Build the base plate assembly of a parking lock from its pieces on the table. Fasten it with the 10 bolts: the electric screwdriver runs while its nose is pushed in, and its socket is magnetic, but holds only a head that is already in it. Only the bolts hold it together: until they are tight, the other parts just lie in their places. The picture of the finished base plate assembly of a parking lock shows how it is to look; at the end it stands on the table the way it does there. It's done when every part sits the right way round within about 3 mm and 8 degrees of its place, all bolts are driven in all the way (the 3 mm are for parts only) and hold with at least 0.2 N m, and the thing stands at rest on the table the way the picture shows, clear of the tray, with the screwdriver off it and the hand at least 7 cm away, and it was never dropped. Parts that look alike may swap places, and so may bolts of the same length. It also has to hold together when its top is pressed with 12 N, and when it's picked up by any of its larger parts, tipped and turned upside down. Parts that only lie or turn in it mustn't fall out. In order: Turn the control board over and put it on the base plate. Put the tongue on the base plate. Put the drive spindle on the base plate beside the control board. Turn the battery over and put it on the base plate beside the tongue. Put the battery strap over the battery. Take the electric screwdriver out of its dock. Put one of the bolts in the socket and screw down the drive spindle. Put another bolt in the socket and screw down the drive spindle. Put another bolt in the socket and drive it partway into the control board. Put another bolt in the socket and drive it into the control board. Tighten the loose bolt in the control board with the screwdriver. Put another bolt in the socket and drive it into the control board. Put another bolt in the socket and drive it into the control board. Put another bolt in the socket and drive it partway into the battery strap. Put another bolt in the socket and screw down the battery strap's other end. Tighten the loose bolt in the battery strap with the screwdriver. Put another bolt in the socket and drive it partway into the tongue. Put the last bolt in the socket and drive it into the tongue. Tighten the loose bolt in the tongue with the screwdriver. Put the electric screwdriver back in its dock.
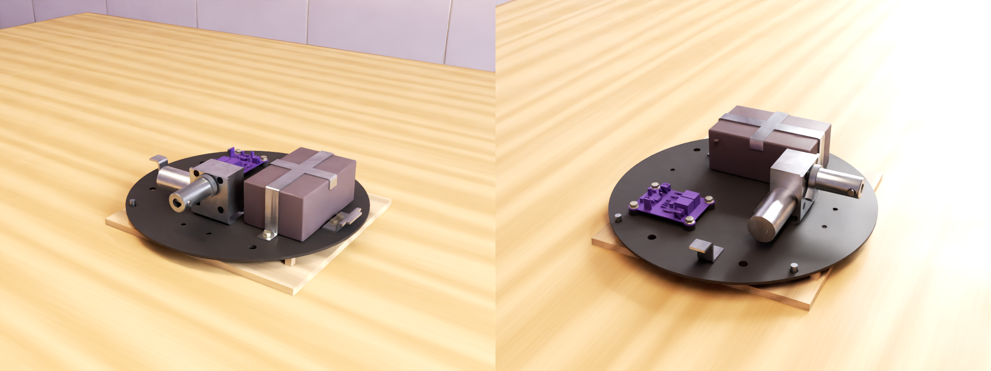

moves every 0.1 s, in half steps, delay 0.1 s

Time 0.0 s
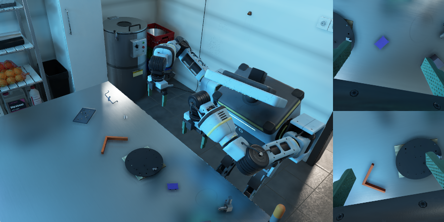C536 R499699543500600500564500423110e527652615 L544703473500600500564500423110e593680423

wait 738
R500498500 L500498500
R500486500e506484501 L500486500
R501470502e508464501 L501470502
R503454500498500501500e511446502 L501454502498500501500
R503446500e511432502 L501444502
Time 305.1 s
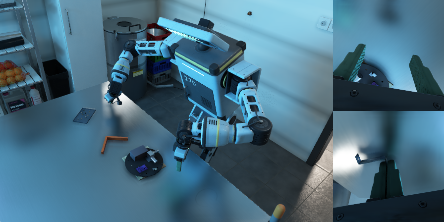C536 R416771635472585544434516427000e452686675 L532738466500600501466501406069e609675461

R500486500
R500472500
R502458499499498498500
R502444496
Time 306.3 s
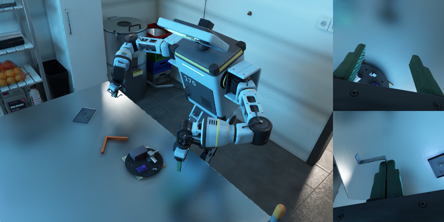C536 R430745615480596519452507413000e452677680 L532738466500600500466501406069e609675461

R556466418474478485500
R557466419474476485500
R558466421472476486500 L498500501500498500500
R557466419470478487500 L493494508503490500500
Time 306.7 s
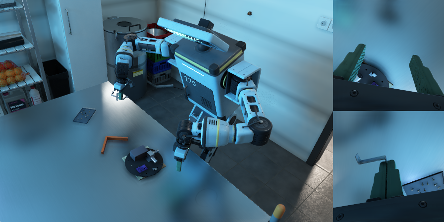C536 R442738597490599496467493406000e450676676 L532738466500600501466501406069e609675461

R556466418472478489500 L488488517508480501537
R555466416470478490500 L476478528514464502500
R553464417468478491500e491498474 L465470539518450501500
R553462420468478491500 L455460549522438499500
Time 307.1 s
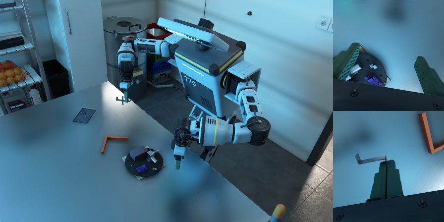C536 R454730579500596473482474405000e448677671 L529735471499600508486508401093e607675461

R555460421468478494500 L449454556526428498500
R558462421468478494500 L449454559529426496500e466492501
R559460418466478495500 L448454557530428493500
R557460419468480497500e491508459 L448454557532428489500
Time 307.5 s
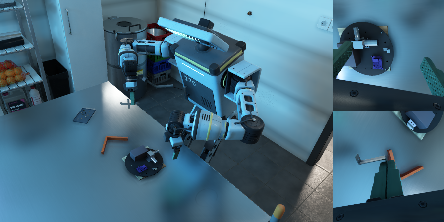C536 R466722561511587452496452412000e446677664 L518725483493597525538526411106e600674461

R556460418466480498500 L449454559534428485500
R557460419464482499500 L449454559534430482500
R560462420464482499500 L449456561536432478500
R559456418464482499500e494518442 L449448559536434475500
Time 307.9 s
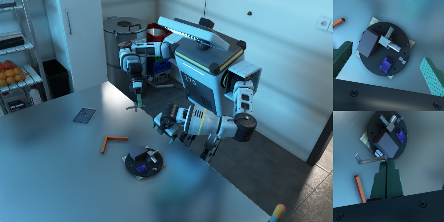C536 R479713544520573434507432427000e444680654 L507715496487589543580535451106e592672462

R557458422466484501500 L448446557537436472500e462486506
R549464433468488501500 L448448557537438469500
R541468444474490502500 L451450555537440469500
R527478462483492500500 L459458551534448472500
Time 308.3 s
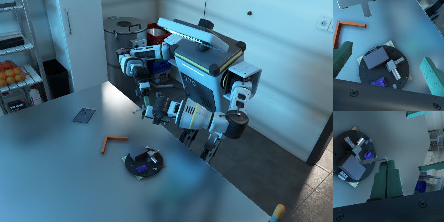C536 R490704528528555421515417447000e443685642 L495704508481579558598521503106e583670464

R514486479489494498500 L469466541529460476500
R504494492494498499500 L479476528520474483500
L488486517513484490500
L495492506506492495500
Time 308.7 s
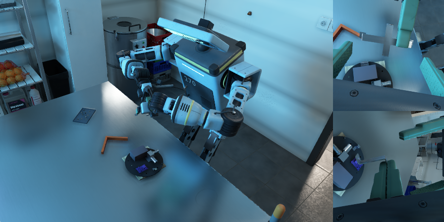C536 R493702524530550419517413453000e444687637 L489697516477571566595502531106e577669465

L498498501
hold
hold
hold
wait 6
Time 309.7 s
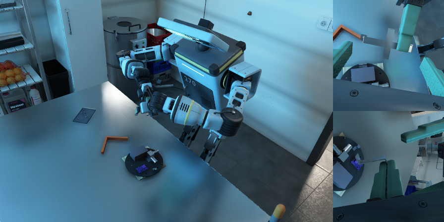C536 R493702524530550419517413453000e444687637 L489697517476570567594500533106e577669466

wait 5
L500502503
L496508508
L492516516500498500500e495500504
L489526526
L488528531498498501500
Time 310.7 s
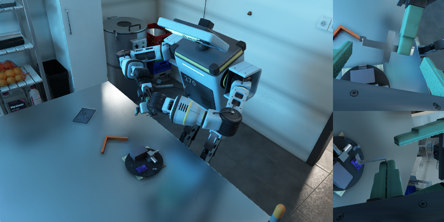C536 R493702524530550419517413453000e444687637 L488699519476570567594500534106e576669466

L490528527
L491518522
L494512512
L498506507
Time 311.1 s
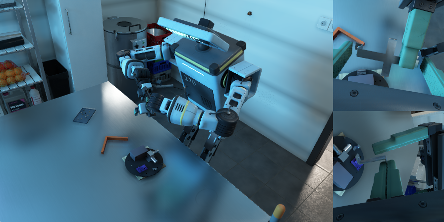C536 R493702524530550419517413453000e444687637 L486704525475571566594501535106e574671467

hold
hold
L500500500500500500494
hold
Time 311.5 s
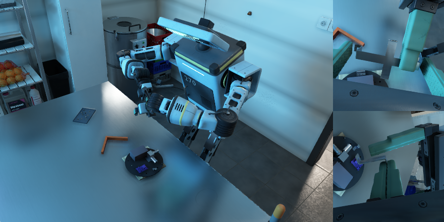C536 R493702524530550419517413453000e444687637 L485704525475571566594501535106e573672467

L500500500500500500494
hold
L500500500500500500494
hold
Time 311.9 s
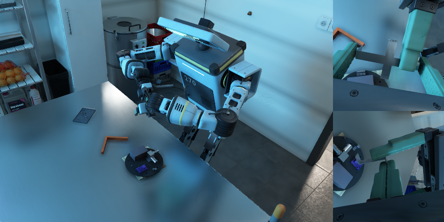C536 R493702524530550419517413453000e444687637 L485705525475571566594501535089e573672467

L500500500500500500494
hold
L500500500500500500494
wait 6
R500500500500500500517
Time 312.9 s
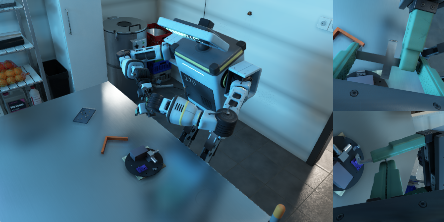C536 R493702524530550419517413453000e444687637 L485705525475571566594501535089e573672467

hold
hold
hold
hold
R497494510
